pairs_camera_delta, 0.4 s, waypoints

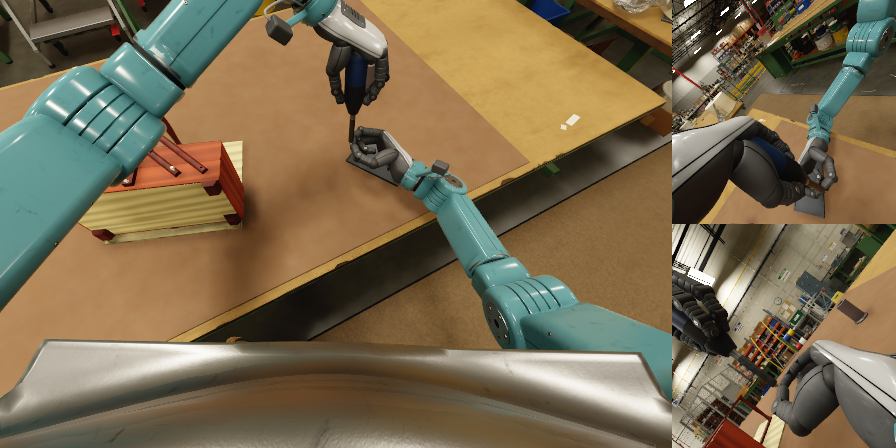R 23 -160 599, -98 0 -18, -9 -88 46, 0, tips 18 40 105, 19 53 107, 7 45 63. L 37 -216 492, 1 48 88, -100 7 -3, 28, tips 15 -19 124, 23 -61 125, 6 -61 125. Base. Camera 1352, 0 -46 -89

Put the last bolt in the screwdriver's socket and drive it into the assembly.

R: position x=+0 y=+0 z=+0 thumb thumb_x=+1 thumb_y=+6 thumb_z=-2 index index_x=+1 index_y=-6 index_z=-3 middle middle_x=+0 middle_y=+0 middle_z=+1 | L: position x=+0 y=-2 z=+0 rotation rx=+0.4 ry=-8.2 rz=-16.1 grip=-15 thumb thumb_x=+1 thumb_y=-14 thumb_z=-2 index index_x=-1 index_y=+7 index_z=-2 middle middle_x=+0 middle_y=+9 middle_z=-4 | base forward=+0 left=+0 turn_left=+0.0
